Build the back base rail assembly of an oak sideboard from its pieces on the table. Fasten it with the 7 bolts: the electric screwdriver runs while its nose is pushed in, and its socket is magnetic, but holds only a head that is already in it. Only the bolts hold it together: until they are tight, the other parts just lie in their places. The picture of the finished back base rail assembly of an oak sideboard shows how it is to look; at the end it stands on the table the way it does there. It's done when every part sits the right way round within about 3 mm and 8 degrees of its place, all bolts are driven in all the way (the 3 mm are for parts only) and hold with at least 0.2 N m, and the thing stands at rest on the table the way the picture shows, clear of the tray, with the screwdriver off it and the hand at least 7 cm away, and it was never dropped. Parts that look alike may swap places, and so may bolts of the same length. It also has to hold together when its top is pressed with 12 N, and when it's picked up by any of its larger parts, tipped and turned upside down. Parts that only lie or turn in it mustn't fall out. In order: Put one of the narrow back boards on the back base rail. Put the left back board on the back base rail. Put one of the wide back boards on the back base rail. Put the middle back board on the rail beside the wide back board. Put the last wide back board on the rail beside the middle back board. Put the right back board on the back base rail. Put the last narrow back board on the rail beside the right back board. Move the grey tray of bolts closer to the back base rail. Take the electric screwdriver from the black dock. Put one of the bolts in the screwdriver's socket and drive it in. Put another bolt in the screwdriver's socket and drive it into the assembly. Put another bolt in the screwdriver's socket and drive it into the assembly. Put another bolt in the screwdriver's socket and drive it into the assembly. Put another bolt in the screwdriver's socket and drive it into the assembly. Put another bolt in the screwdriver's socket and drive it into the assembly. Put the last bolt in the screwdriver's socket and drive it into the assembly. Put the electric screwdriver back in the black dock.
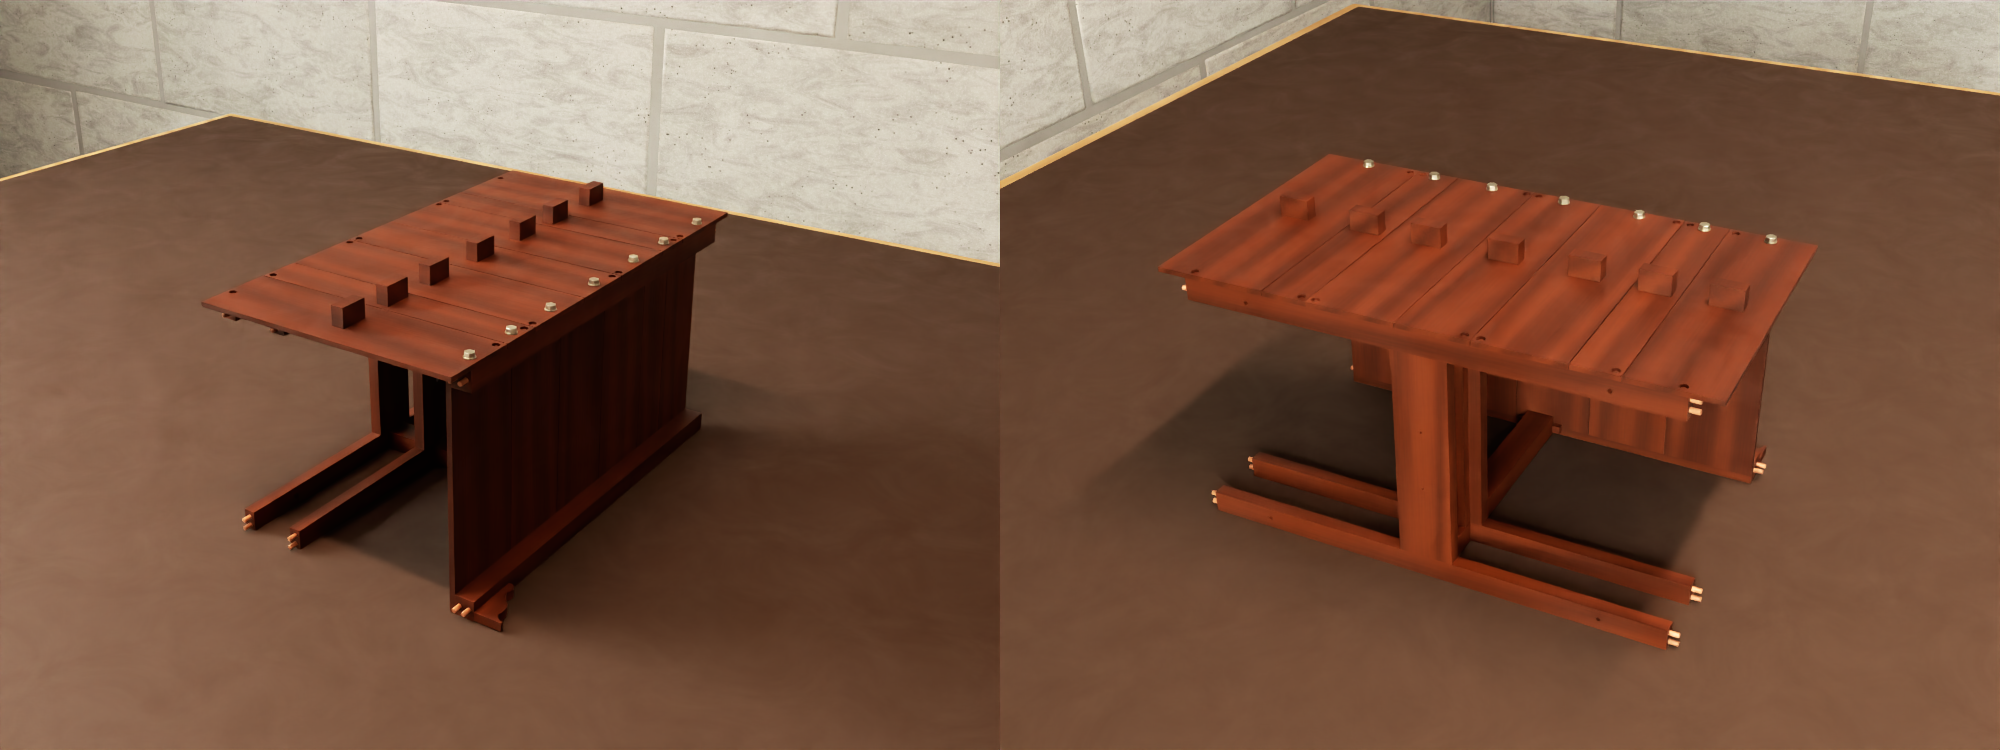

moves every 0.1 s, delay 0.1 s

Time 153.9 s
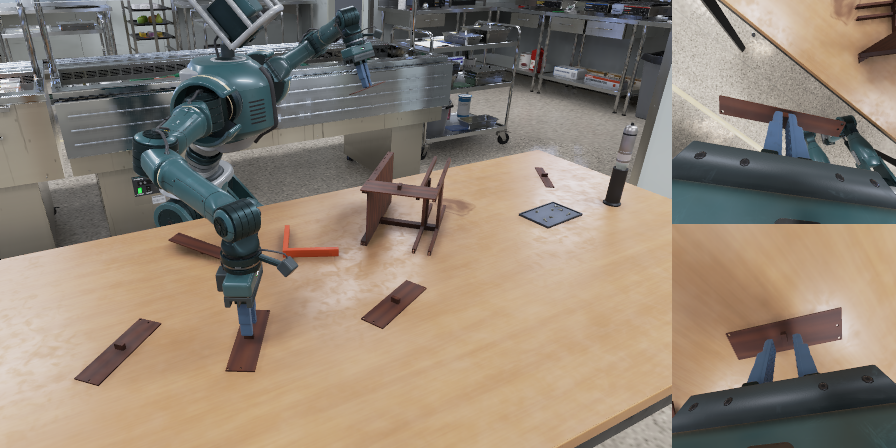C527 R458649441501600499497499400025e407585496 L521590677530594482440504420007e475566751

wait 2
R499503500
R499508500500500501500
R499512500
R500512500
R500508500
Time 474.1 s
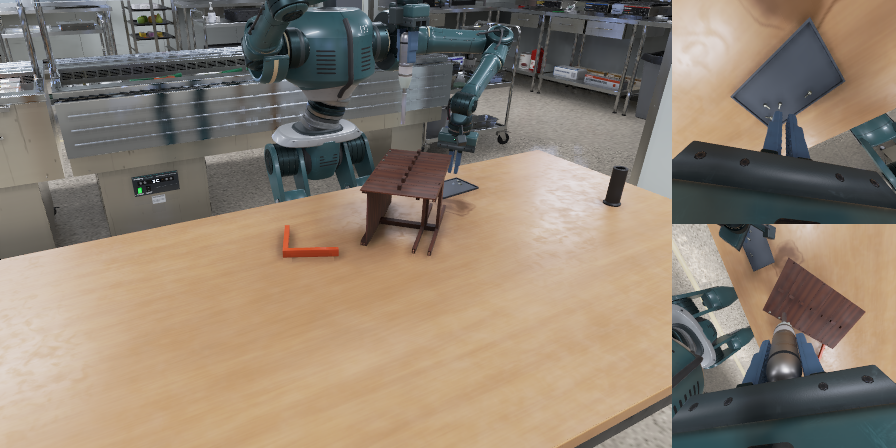C527 R540554582501600500543499410034e469516562 L586646628500599513405496532007e622555677

L503514505500497497500
hold
R500498501 L500500500
hold
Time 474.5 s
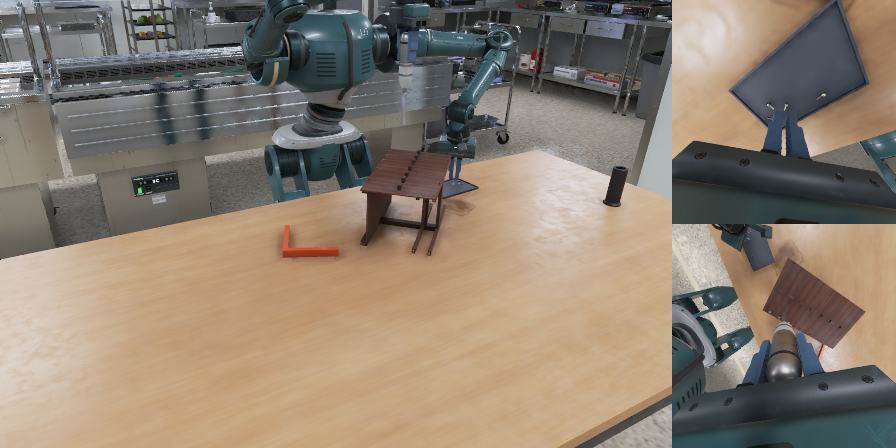C527 R540554582501600500543499410034e469517562 L587650630504599513404500528007e622559678

hold
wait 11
L500503499500501500500
L500507498500503500500
L500509498500504500500
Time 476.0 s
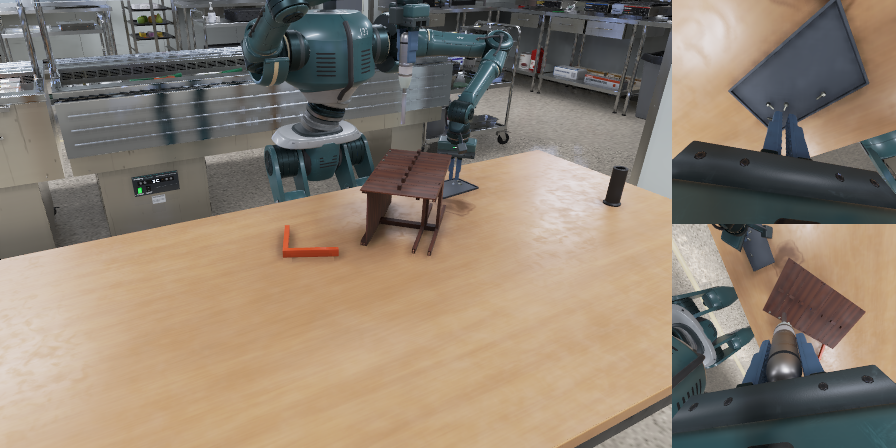C527 R540554583501600500543499410034e469517562 L587651630504599513404500528007e622559678

L500508500
L500505501
hold
L500501500500500500493
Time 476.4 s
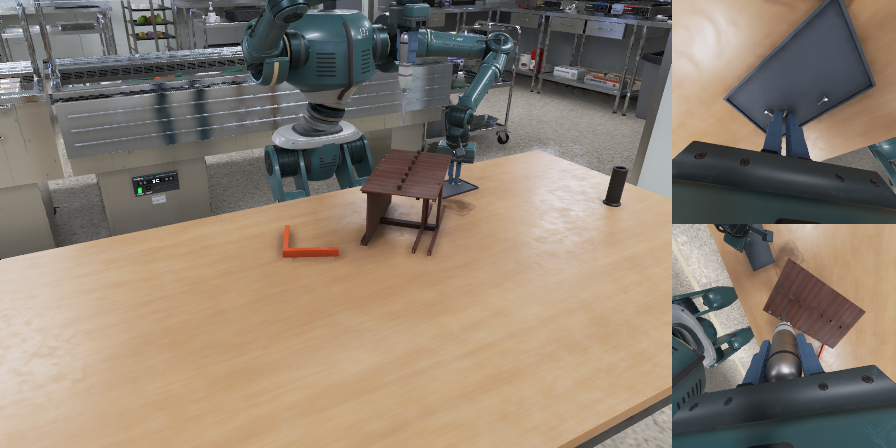C527 R540554583501600500543499410034e469517562 L587654630504599513405500532007e622560676

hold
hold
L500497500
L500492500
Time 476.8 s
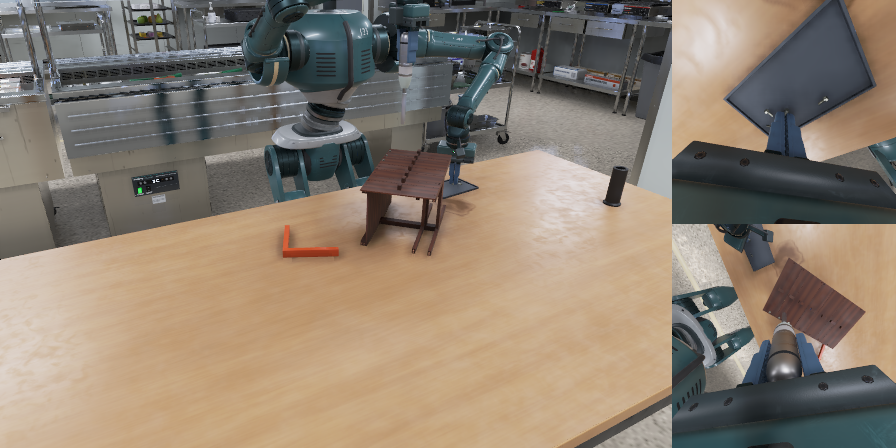C527 R540554583501600500543499410034e469517562 L587654630504599513405500532002e622560676

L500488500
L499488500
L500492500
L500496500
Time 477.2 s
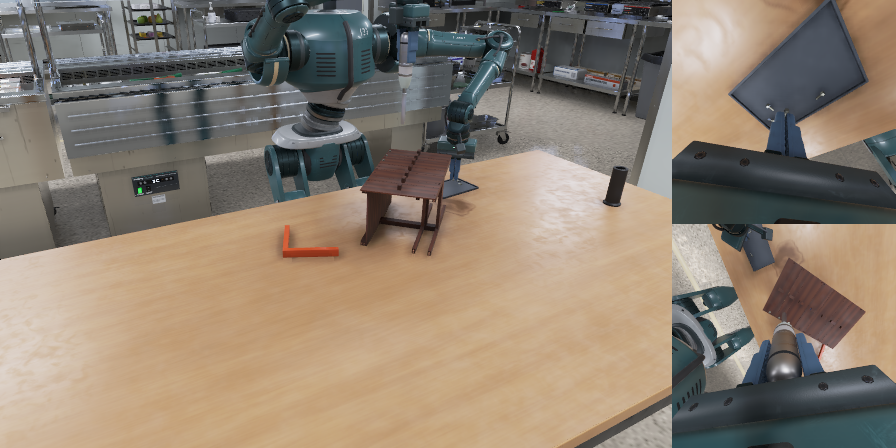C527 R540554583501600500543499410034e469517562 L587650630504599513405500532002e622559678

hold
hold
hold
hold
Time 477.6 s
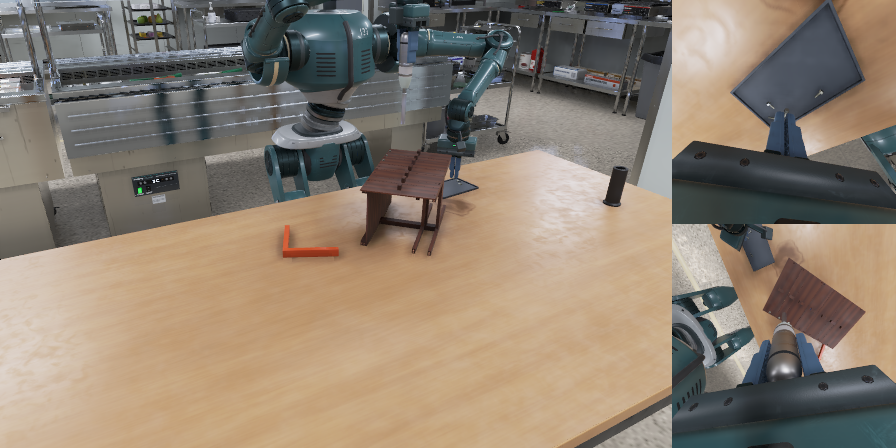C527 R540554583501600500543499410034e469517562 L587649629504599513405500532002e622559678

hold
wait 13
R500499500500504500500 L499493500500502503500
R500499500500509500500 L498484500500505506500
R500499501500515500500 L498471499499509511500
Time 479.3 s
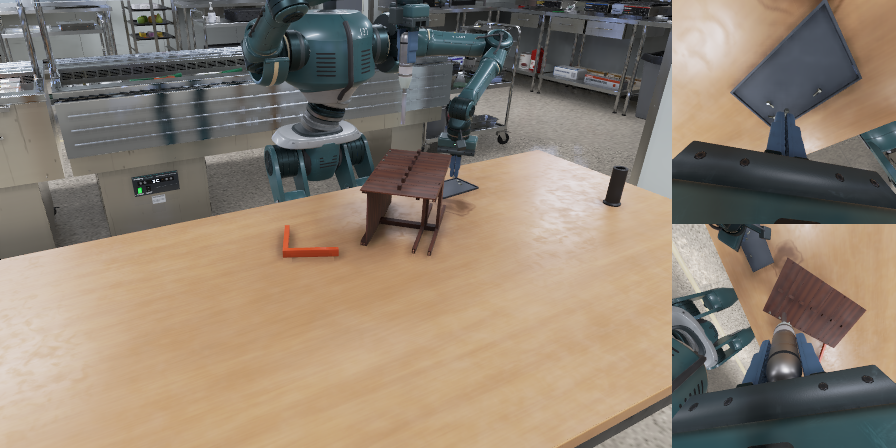C527 R540554582501600500539499408034e469517562 L587647629501599513406497534002e622558679

R500499501500519500500 L497460498498513516500
R500498501500518500500 L494453496497517520500
R500498501500513500500 L490450493495519523500
R500499500500508500500 L486451489493520525500
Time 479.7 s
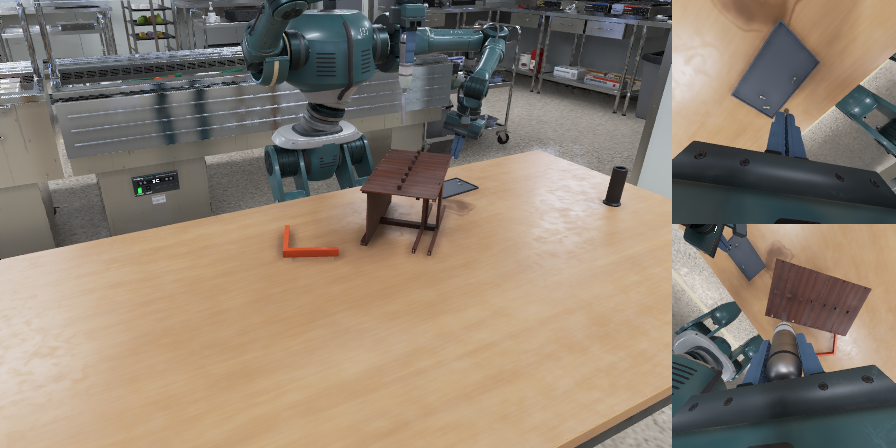C527 R540554583501600499516499401034e469516563 L585630628480597511418478552002e621555689

L482455485492520525500
L478461478490520525500e502493488
L474467472488519526500
L471474467486518526500
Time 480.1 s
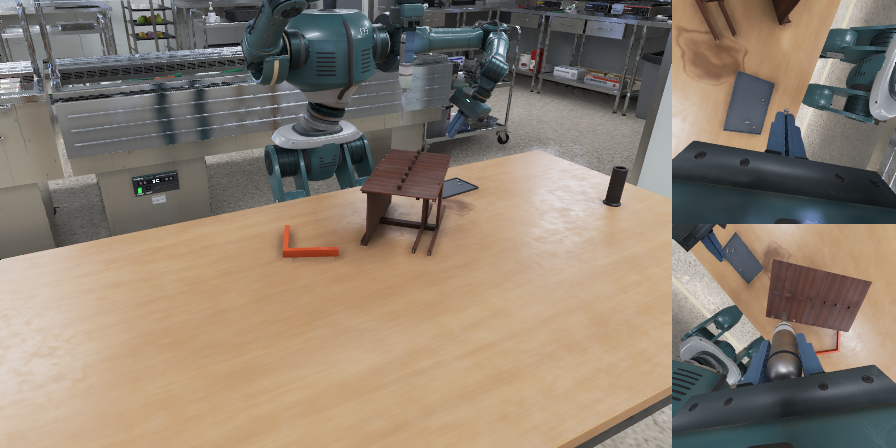C527 R540554583501600499511499401034e468515563 L577612621450586509448462577002e621552690

L468482463484517525500
L466489460483515524500e500507461
L465495459483512522500
L465498459483510521500
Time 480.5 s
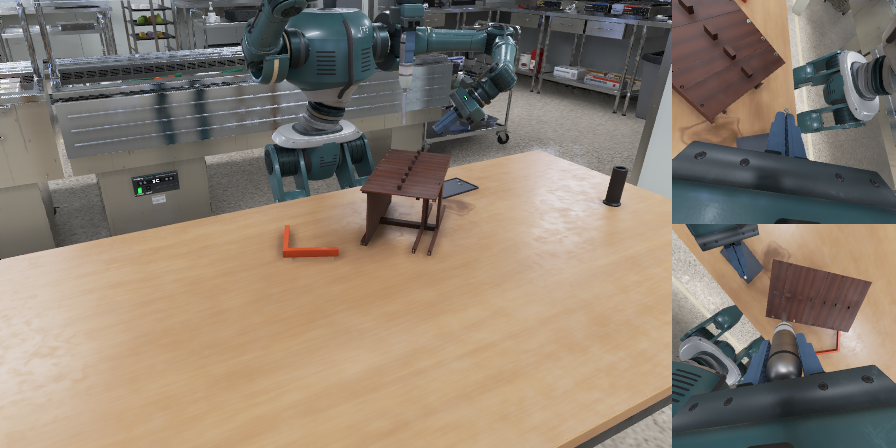C527 R540554583501600499511499401034e468514563 L564604606424565507482469593002e622554676

L464498459483510520500
L464497462483508519500
L465497466484506517500e489522466
L470497476489503512500
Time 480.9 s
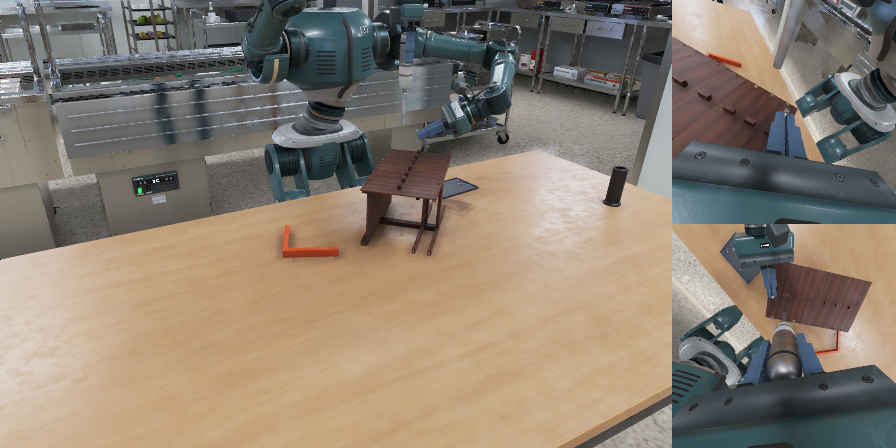C527 R540554583501600499511499401034e468514563 L549603589410543505501491600002e619563659

L477497487494502507500
L487497495
L494499499499500501500
hold
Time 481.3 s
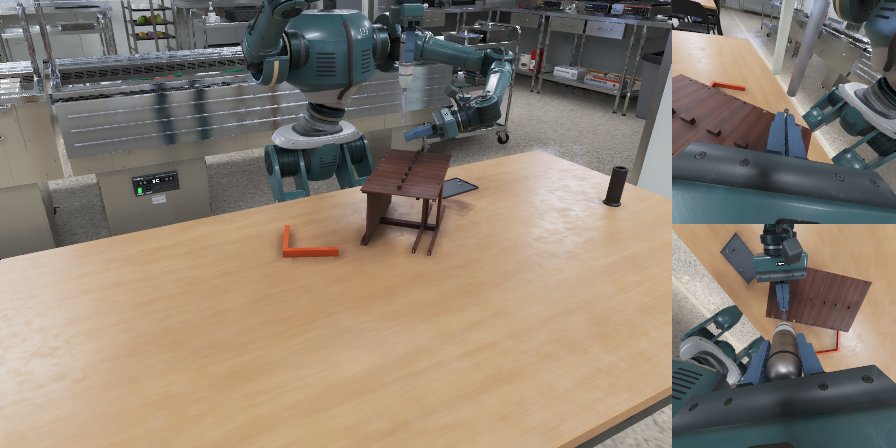C527 R540554583501600499511499401034e468515563 L541602584406534504504499600002e616567651

hold
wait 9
R500500500
R502505500
R504511500
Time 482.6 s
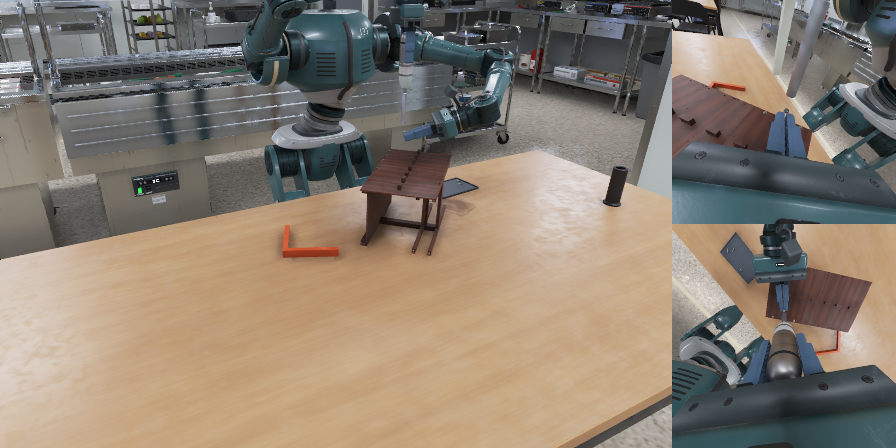C527 R540554583501600499511499401034e468515563 L541602584406534504504499600002e616568651

R503512500
R501508500 L501499500
R500504500
hold
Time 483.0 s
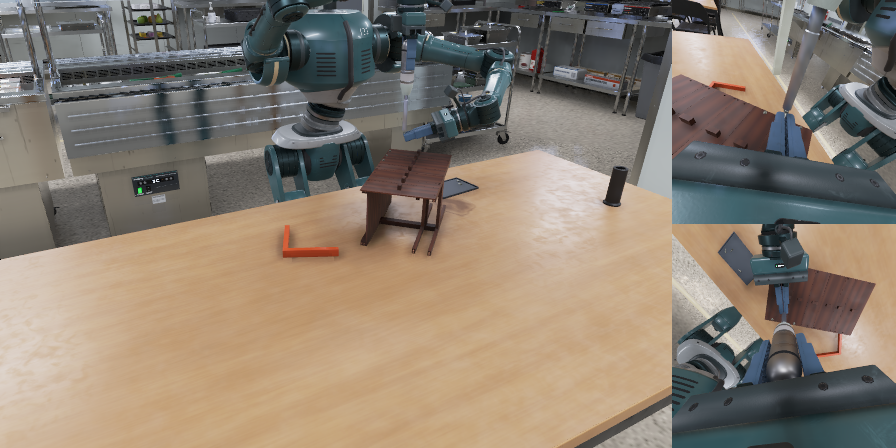C527 R541559583501600499511499401034e469517562 L541602584406534504504499600002e616568651

hold
R501500501
R500500501
R499500501
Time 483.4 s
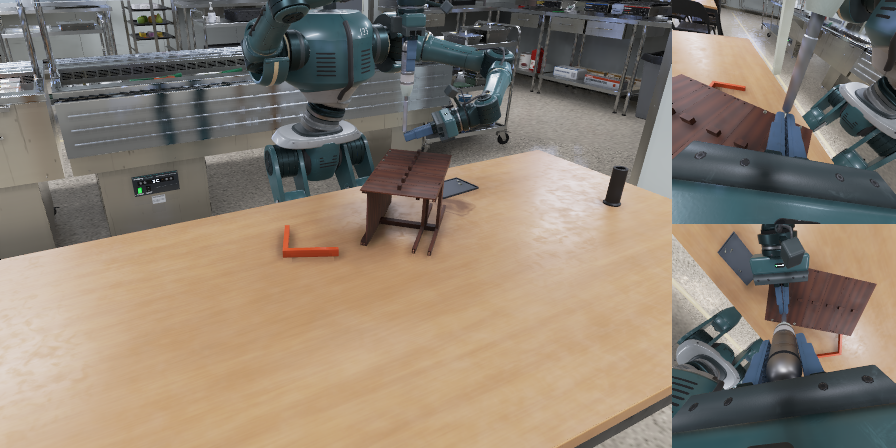C527 R541559583501600499511499401034e469517562 L541602584406535504504499600002e616567651

hold
R499499500
R500500500
R500501500
hold
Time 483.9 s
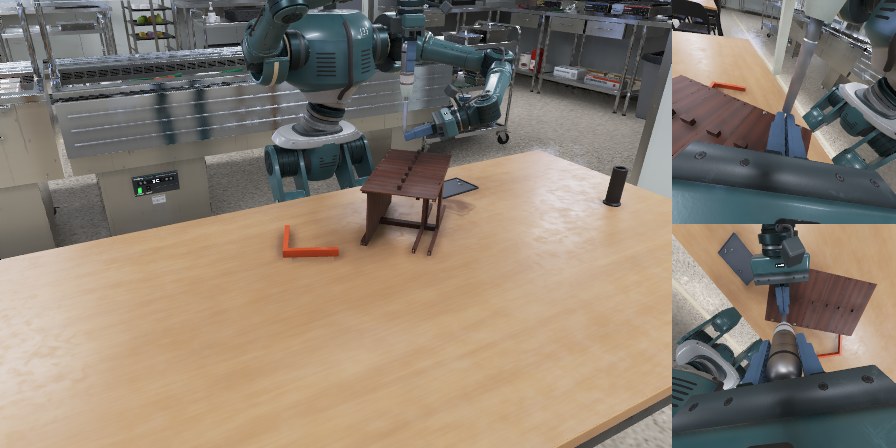C527 R541559583501600499511499401034e469517562 L541602584406534504504499600002e616567651

R500500500
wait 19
L499500500500500500514
L499500500500500500508
hold
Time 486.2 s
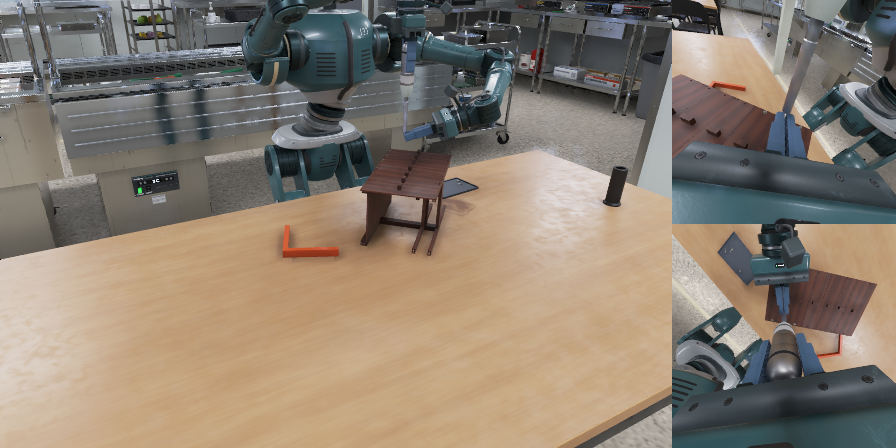C527 R541560583501600499511499401034e469518562 L541602584406535504504499600002e616567651

hold
hold
hold
L502500500
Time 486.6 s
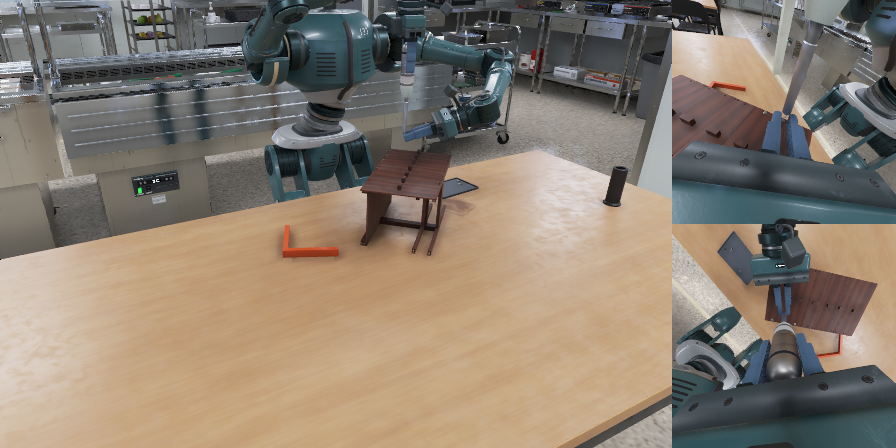C527 R541560583501600499511499401034e469518562 L541602584406535504504499600009e616567651

L507500500
R498499498 L512500500
R492502492 L512502501500500498500
R484505484 L507504503500500495500
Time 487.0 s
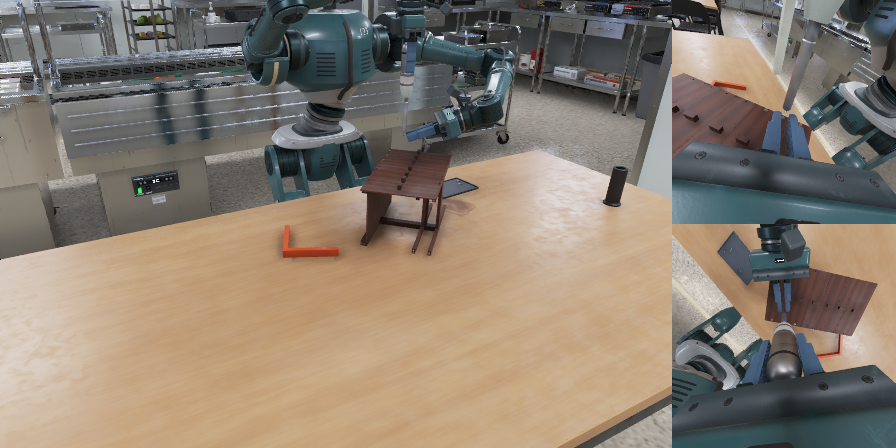C527 R541560583501600499511499401034e469518562 L544602584406535504504499600009e616567652

R476509476 L498508507499500490500
R470513470 L489512512499500484500
R468516469 L483516515499500480500
R472517472 L482518515499500481500e500480496
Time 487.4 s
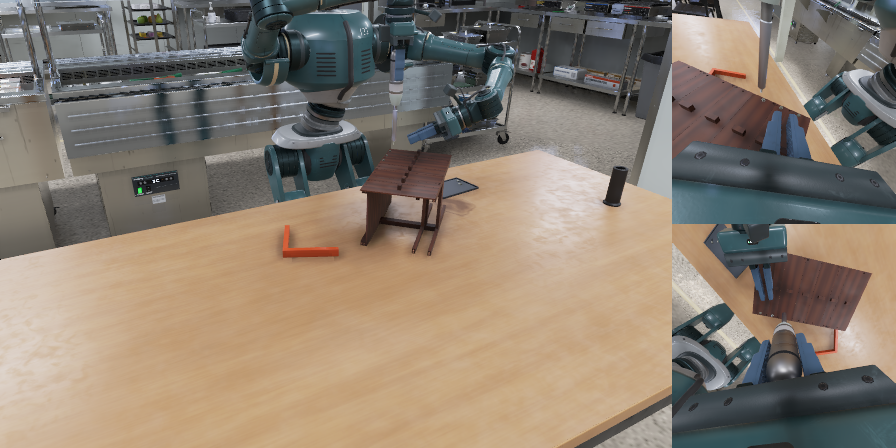C527 R532564573501600499511499401034e459521557 L543605587412547503503500600009e617564653

R482516482 L488517511499501487500
R491513490 L494515506500501493500
R497507496 L498511502
L499507501
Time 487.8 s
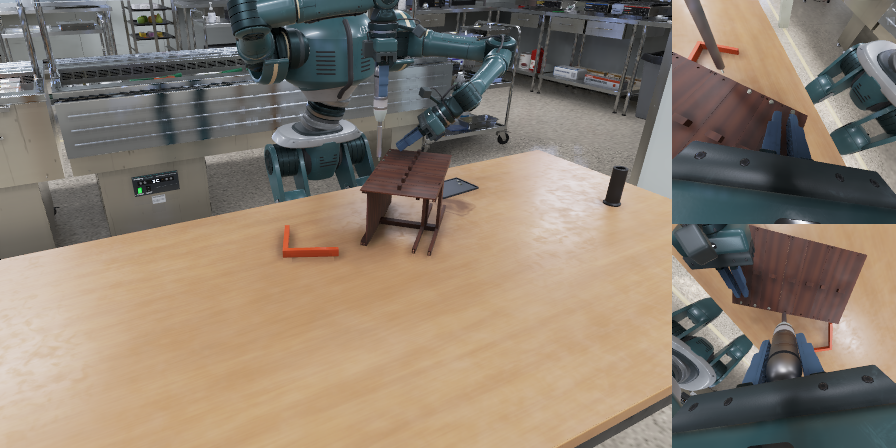C527 R523571565501600500511499401034e449526553 L538613591423564503504500600009e617559652

L500504500
R500498501 L500504500
hold
hold
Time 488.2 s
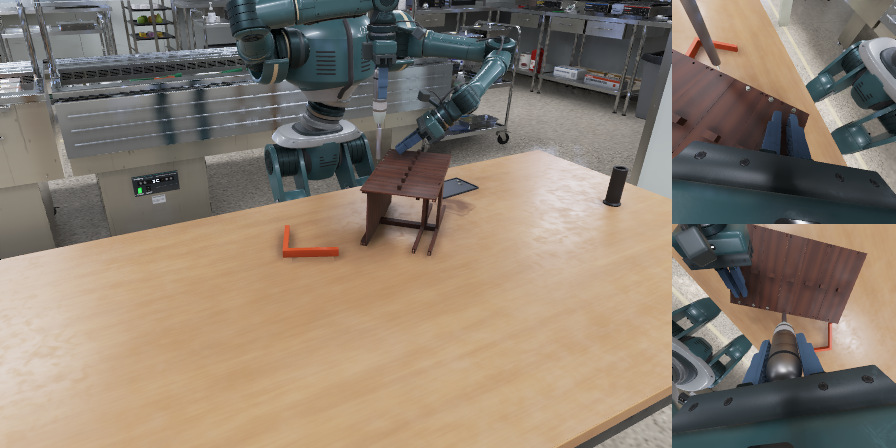C527 R523572564501600499511499401034e449526552 L538614591423564503504500600009e617560651

hold
hold
hold
hold
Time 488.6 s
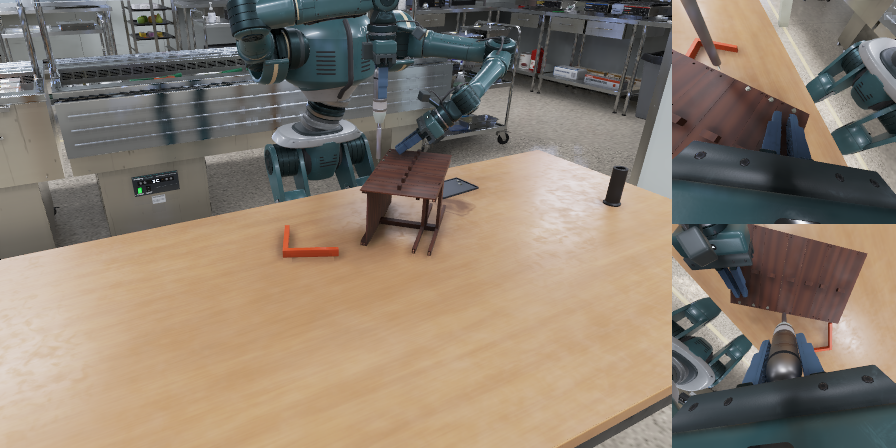C527 R523571565501600499511499401034e449526552 L538614591423564503504500600009e617560651

hold
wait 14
R501501500
R502504500
R503506499
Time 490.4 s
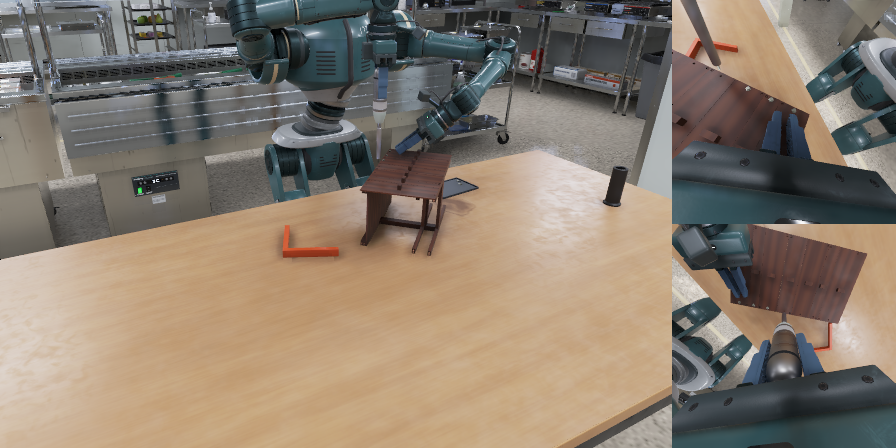C527 R523572565501600499511499401034e449526552 L538614591423564503504500600009e617560651

R503505499
R501503500
R500503500
R500502500
